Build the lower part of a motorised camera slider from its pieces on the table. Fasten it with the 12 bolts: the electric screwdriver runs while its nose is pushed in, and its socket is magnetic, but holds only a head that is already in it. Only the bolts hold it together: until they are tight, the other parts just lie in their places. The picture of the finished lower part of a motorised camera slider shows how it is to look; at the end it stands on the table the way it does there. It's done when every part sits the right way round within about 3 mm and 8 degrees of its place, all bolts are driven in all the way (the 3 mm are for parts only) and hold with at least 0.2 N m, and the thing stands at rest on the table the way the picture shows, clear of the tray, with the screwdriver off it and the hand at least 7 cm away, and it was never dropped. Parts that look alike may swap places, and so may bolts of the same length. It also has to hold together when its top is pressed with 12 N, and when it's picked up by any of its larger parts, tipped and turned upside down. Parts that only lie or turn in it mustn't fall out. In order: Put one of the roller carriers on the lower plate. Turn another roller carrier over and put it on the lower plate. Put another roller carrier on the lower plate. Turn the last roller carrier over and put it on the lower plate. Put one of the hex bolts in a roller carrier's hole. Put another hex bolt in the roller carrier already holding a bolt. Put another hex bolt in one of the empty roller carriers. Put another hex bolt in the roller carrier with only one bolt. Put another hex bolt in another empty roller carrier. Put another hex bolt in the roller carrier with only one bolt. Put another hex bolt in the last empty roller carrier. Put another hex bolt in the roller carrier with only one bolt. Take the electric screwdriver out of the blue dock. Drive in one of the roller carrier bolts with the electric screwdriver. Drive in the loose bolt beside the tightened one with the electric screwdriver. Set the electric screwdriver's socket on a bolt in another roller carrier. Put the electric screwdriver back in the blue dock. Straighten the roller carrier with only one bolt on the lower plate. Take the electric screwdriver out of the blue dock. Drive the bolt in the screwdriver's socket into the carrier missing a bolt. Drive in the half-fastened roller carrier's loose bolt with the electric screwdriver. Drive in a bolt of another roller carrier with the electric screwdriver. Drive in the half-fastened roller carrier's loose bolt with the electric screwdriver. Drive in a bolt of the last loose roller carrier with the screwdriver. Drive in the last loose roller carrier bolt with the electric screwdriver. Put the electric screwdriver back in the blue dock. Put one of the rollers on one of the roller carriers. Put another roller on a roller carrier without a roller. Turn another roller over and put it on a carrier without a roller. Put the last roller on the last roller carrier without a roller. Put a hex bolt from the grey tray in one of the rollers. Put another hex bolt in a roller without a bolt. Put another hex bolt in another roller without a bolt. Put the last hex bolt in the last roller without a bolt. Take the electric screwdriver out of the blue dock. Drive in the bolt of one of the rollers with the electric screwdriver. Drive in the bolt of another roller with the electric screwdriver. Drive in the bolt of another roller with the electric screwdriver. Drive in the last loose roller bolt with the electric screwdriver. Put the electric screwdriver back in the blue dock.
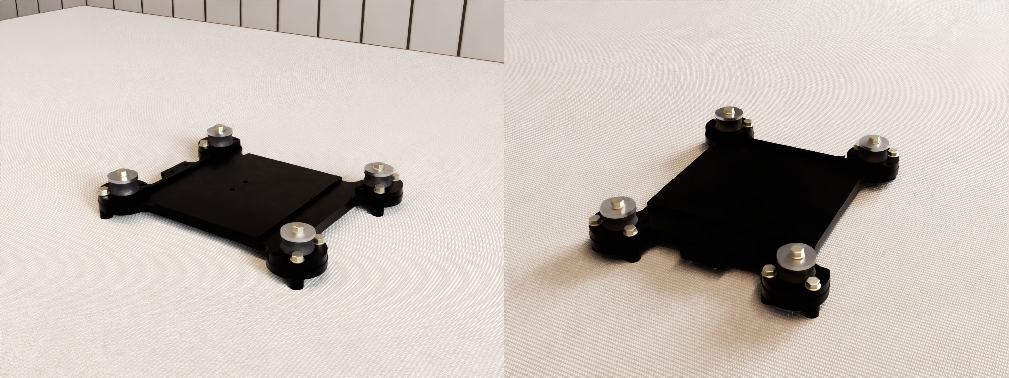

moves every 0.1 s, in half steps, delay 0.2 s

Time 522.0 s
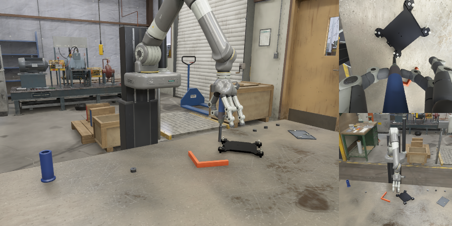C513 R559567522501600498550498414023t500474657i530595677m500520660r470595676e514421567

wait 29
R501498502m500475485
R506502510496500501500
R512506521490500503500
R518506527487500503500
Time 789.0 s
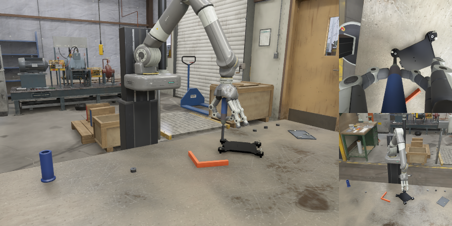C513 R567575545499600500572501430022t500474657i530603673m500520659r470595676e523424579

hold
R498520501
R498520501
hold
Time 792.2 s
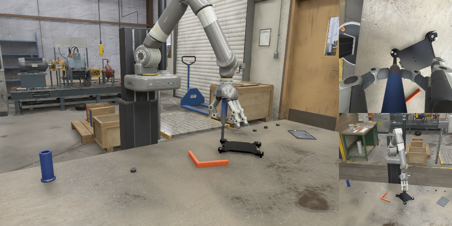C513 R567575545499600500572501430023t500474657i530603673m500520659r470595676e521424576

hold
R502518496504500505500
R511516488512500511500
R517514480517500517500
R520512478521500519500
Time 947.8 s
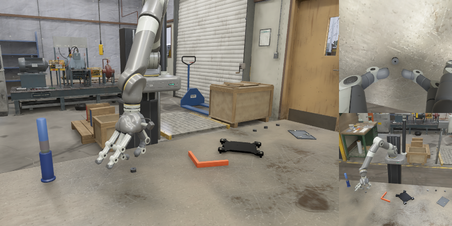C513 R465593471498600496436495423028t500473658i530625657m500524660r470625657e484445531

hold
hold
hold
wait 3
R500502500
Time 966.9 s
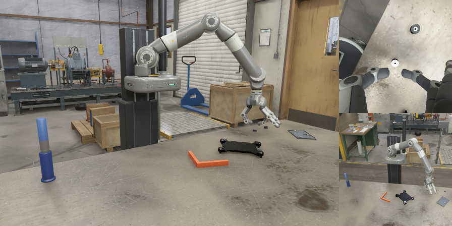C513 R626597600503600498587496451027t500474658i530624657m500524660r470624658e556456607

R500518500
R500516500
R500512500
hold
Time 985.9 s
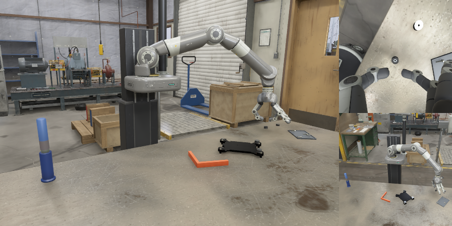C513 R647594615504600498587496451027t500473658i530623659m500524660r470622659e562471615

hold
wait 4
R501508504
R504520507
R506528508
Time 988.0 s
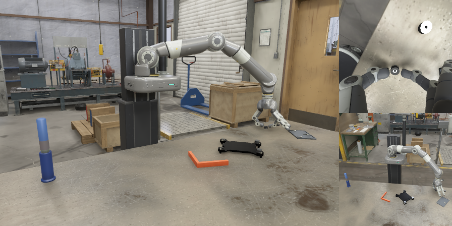C513 R649604617504600498587496451019t500477658i530622660m500519661r470622660e564480615

Rt500500499m500498498r500503497
Ri500499501m500496498r500499500
Ri500497502r500498502
Rt500502499i500496503m500496499r500497502
Ri500496503r500499501
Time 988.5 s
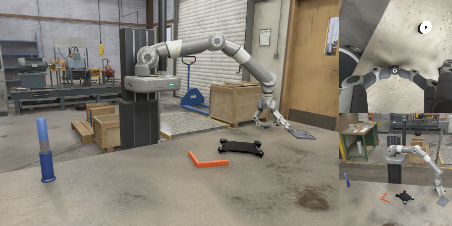C513 R649604617504600498587496451016t500478658i530621660m500517660r470620661e564479615

Ri500494505
Ri500493505r500501499
Ri500496503
Ri500500499
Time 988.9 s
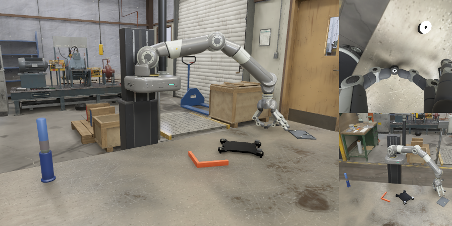C513 R649604617504600498587496451014t500478657i530615665m500516660r470615665e564479615

Ri500499500r500498501
Ri500498501r500497502
Ri500496503r500496503
Rr500496503
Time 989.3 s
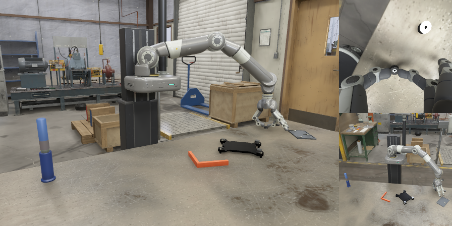C513 R649604617504600498587496451014t500478657i530611667m500516660r470613666e564479615

Rr500497502
Rr500499500
hold
Rr500499500
Rr500498501
hold
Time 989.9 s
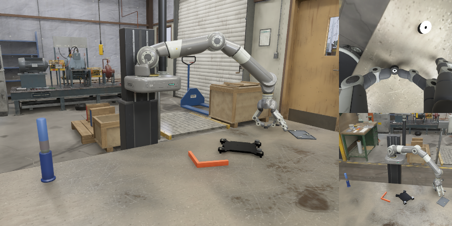C513 R649604617504600498587496451014t500478657i530608670m500516660r470610668e564479615

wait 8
R500500500
R498486501
R496470498t500502500m500497499
R483460477500504500500m500497499
R467460452500508500500t500503499
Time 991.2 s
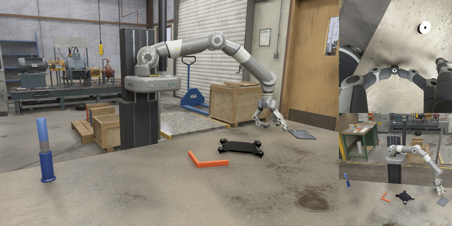C513 R649601617504600498587496451014t500478658i530608670m500515660r470608669e564477615

R454464434501512502500m500496499
R447470425501514502500
R443476420500516500500
R443478420500516500500
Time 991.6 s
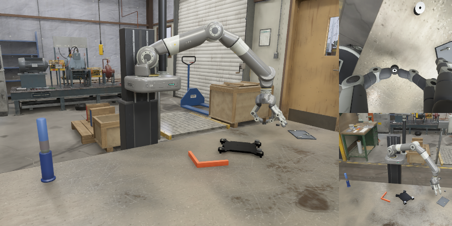C513 R641594606504600498583496445013t500479658i530608670m500515661r470608669e560466611

R442480418500514503500m500496498
R443484417500514503500
R443488417500516500500
R443490417500516500500
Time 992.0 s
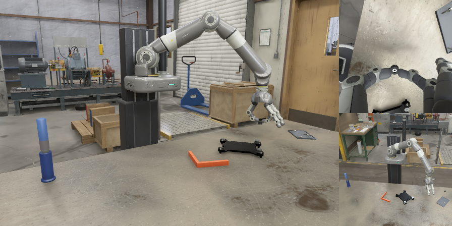C513 R628589588504600497576496435013t500479658i530608670m500515661r470608669e554454602

R442492418500514503500
R440496417500514503500
R442498416500516500500
R442498416500516500500
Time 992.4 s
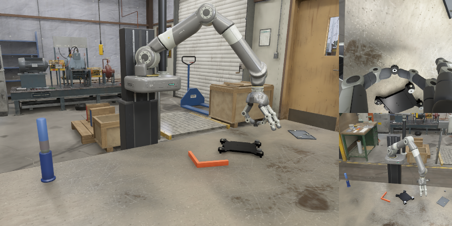C513 R613587567503600497567496426013t500479658i530608670m500515661r470608669e547446591

R443498417501514502500
R442502418500514503500
R440502420498516501500
R440500420500516500500
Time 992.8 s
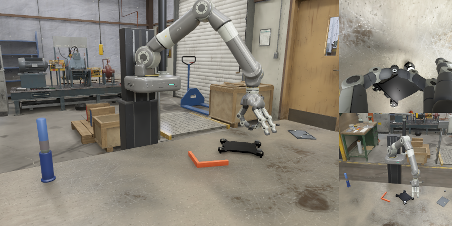C513 R600587548502600497558496419013t500479658i530608670m500515661r470608669e542443581

R440498417500516500500
R442500416500516500500
R442502418500514500500
R442504418500514500500
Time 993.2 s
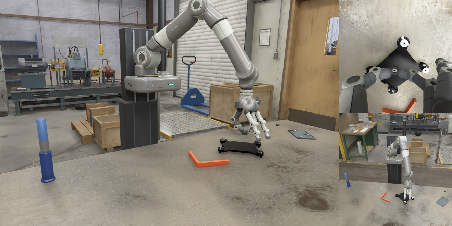C513 R587587530502600497547496412013t500479658i530608670m500515661r470608669e536442571

R442506416500516500500
R442508416498516501500
R443510417498514501500
R442512418500514500500
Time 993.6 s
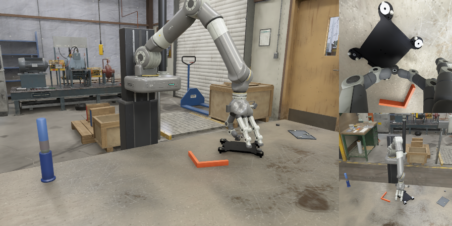C513 R573589511501600496537496407013t500479658i530608670m500515661r470608669e531443561

R442514418499516498500
R444512419499516498500
R448512426500514500500
R453510435500512500500
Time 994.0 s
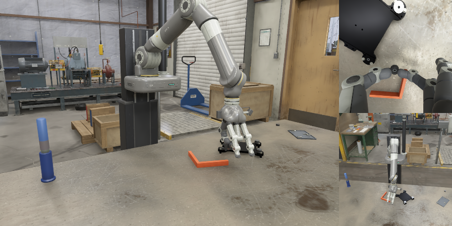C513 R562591495501600496527496404013t500479658i530608670m500515661r470608669e527446553

R468508456
R482502476497504500500
R495500491
hold
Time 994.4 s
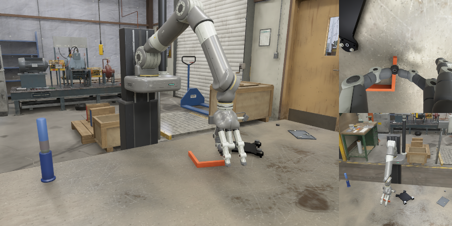C513 R553593483501600497520496402013t500479658i530608670m500515661r470608669e522451545

R500500500500500500500
hold
hold
hold
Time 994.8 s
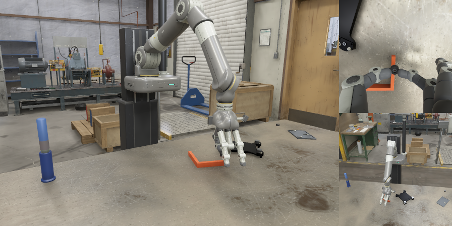C513 R553593482501600496519496402013t500479658i530608670m500515661r470608669e522451545

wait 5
R501504502
R500510503
R501516504
R500518503
R500516503
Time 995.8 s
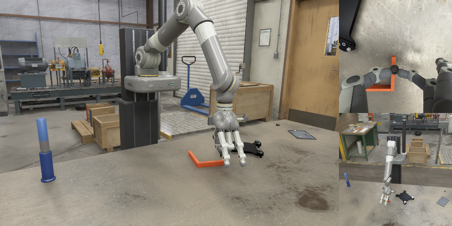C513 R553595483501600496519496402013t500479658i530608670m500515661r470608669e522452544

R498514501
R498510501
hold
R500502500
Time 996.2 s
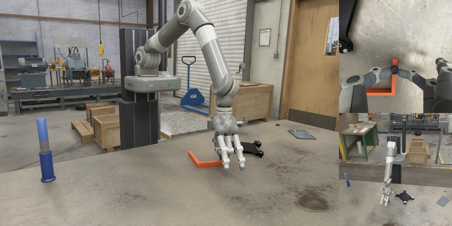C513 R553598483501600496519496402013t500479658i530608670m500515661r470608669e523454543

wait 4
R500504500
hold
Rt500502500m500496498
hold
hold
Rm500497499
Rt500501500m500499500
Rt500499500m500501500
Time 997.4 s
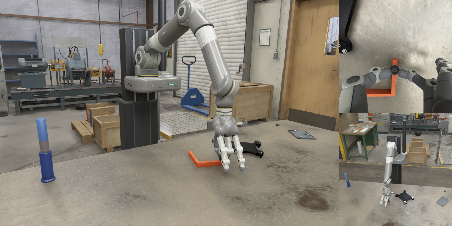C513 R553599483501600496519496402013t500479658i530608670m500515660r470608669e523454543

Rt500497500m500502500
Rt500496500m500504500
Rt500495500m500505500
Rt500494500i500508494m500512500r500508495
Rt500496500i500512491m500511500r500512492
Ri500513490m500506500r500513491
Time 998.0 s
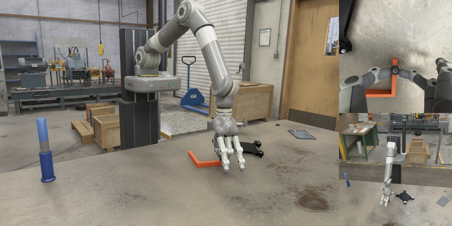C513 R553599483501600496519496402021t500475658i530608670m500519660r470608669e523454543

Ri500509493m500501500r500509493
Ri500506495r500505495
Rr500503497
Rm500499500r500504497
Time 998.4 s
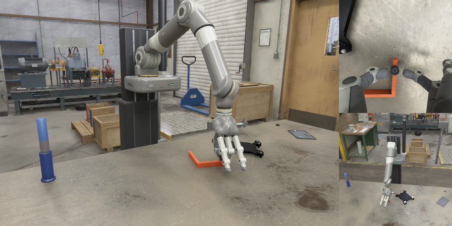C513 R553599483501600496519496402032t500472657i530621660m500527660r470622660e523454543

hold
Ri500501499r500504497
R500500500502500499500
R500506500504500489500
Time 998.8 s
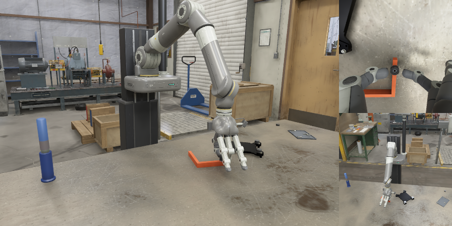C513 R553599483501600496519496402032t500471658i530624657m500526660r470623658e523454543

R500512503505500475500
R498512501506498464500e414496447
R498508501508498459500e396504442
R500508500506498458500e382514438
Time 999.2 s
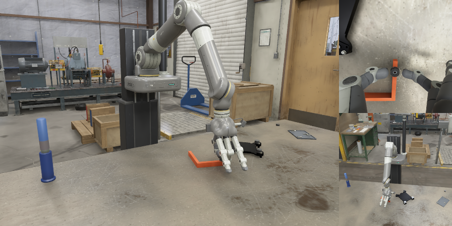C513 R553601484513599498519496402031t500471658i530625657m500526660r470624658e512454536

R499506498504498458500e372524441
R497504500502498456500e364536445
R498502501502498456500e361552450
R500500500502496456500e362566457
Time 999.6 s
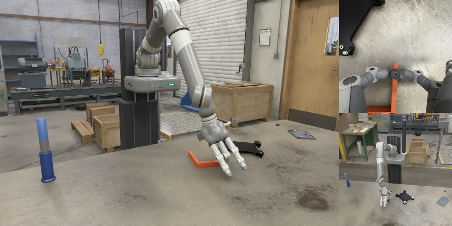C513 R554602484542591502519493402031t500471658i530625657m500526660r470624658e486459524

R499500498502496459500e379570469
R499500498500498466500
R502500499500500479500
hold
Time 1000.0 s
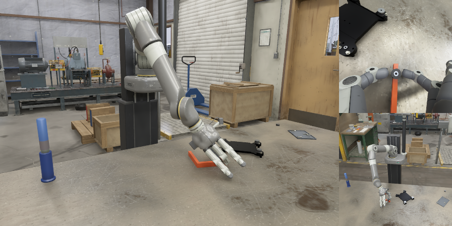C513 R555602484566575505520489403031t500471658i530625657m500526660r470624658e462472517

hold
hold
Rt500502500m500498500
Rt500510500m500490500
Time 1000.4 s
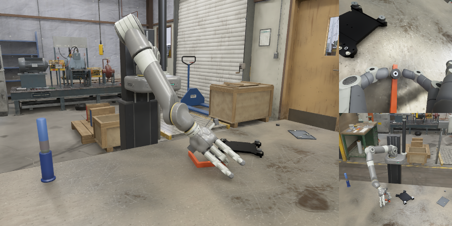C513 R555602484571570505519487403031t500471658i530625657m500526660r470624658e459474517

Rt500501500i500499501m500498499r500500499
Rt500501500i500494505m500498499r500497502
Rt500501499i500493506m500498499r500496503
Ri500492506r500498502
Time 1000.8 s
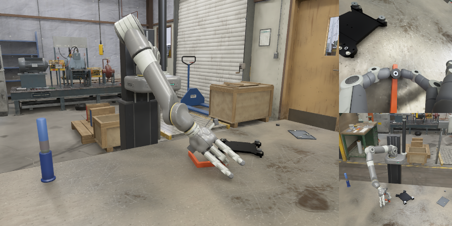C513 R555602484571570505519488403022t500476658i530624657m500521660r470622659e459474517

Ri500493505r500501500
Ri500493505
Rt500502500
Rr500497502
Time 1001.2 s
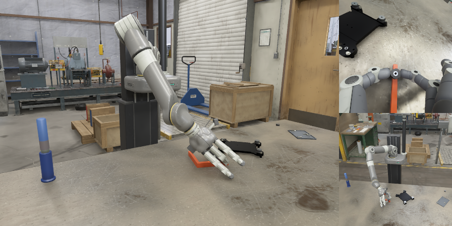C513 R555602484571570505519488403020t500476657i530615664m500520659r470617664e459474517

Ri500498502m500498500r500495503
Rm500498499
Rm500497499r500496503
hold
R498496501501500507500
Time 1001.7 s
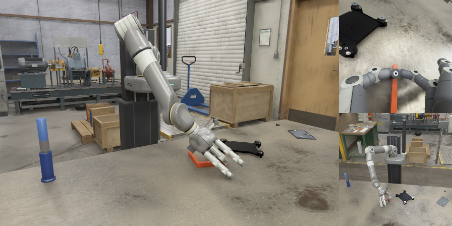C513 R555602484571570505519488403019t500477658i530611668m500520660r470612667e459474517

R498490501499502524500
R501488502498504535500t500502499
R503488500498504538500e623426537
R502492499498502541500e627440545
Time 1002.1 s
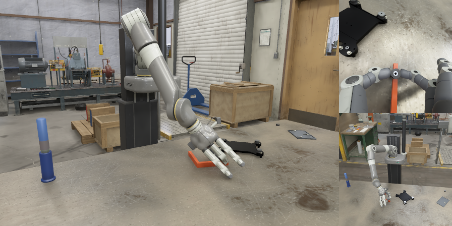C513 R554601484563578504519490402019t500477658i530611668m500519659r470611668e465468518

R500494497498502541500
R503496500496502542500t500502500e631468557
R503498500496502542500
R502498499493502545500e624494563
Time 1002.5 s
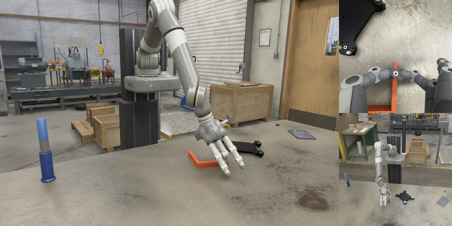C513 R554600484534594502519495402019t500477657i530611668m500519659r470611668e498454530

R502498499491500545500
R502500499489500549500e614522566
R503500500490502553500
R502500499487502556500e615556571
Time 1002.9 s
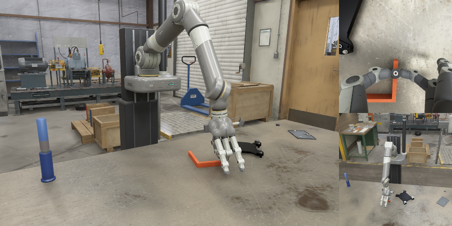C513 R553600484507600498519497402019t500477658i530611668m500519660r470611668e517454539

R503500500484502555500
R500500500483502554500
R500500500481502552500
R502502499481504552500
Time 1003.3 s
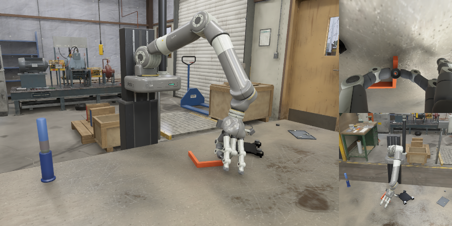C513 R552600483463592488518494402019t500477658i530611668m500519660r470611668e544469556

R503506500482504550500
R501508502486502536500
R498508501493500519500
R497504500496500508500
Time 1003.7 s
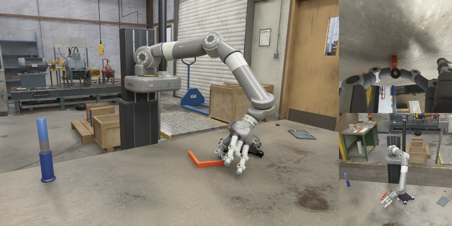C513 R552600483435573479518488402019t500477658i530611668m500519659r470611668e555489565

hold
hold
hold
hold
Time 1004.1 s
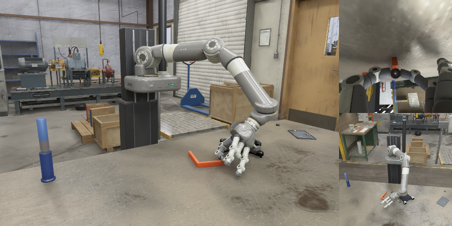C513 R552601483433571478518487402019t500477658i530611668m500519659r470611668e556492565

Rt500501500m500499500
Rt500499500m500501500
R500500500t500498500m500502500
Rt500497500m500503500
Rt500497500
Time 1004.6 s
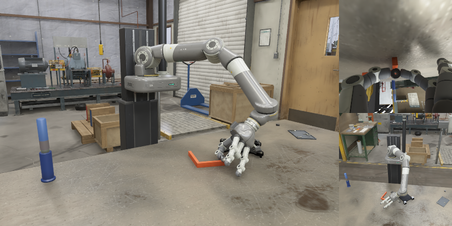C513 R552601483433571478518487402020t500477658i530611668m500520660r470611668e556492565

Ri500502498m500502500r500502498
Ri500508494r500508494
Ri500511492m500501500r500511492
Ri500510492m500501500r500510492
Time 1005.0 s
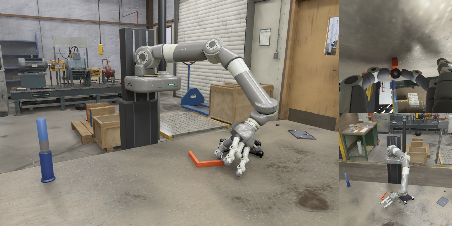C513 R552601483433571478518488402025t500474658i530613666m500523660r470613666e556493565

Ri500507494r500506495
Rr500503497
Ri500505496r500505496
hold
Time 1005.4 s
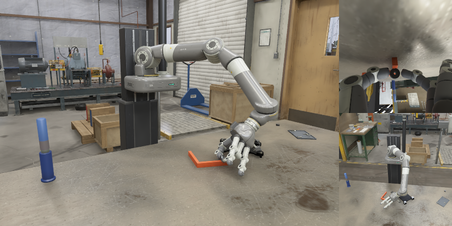C513 R552601483433571478518487402027t500474658i530620661m500524660r470620661e556493565

R500500500503498495500
R500500500509498482500
R497500500511498470500
R497500500515496459500
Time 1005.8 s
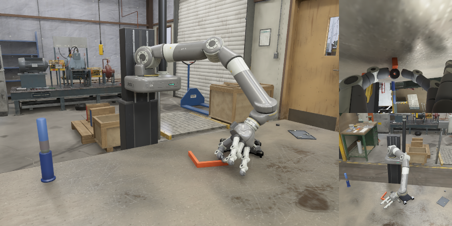C513 R552601483437575480519489402027t500474658i530625657m500524660r470625657e555488564

R500498500517496452500
R500498500517496452500
R498498501516498450500
R500498500514498449500
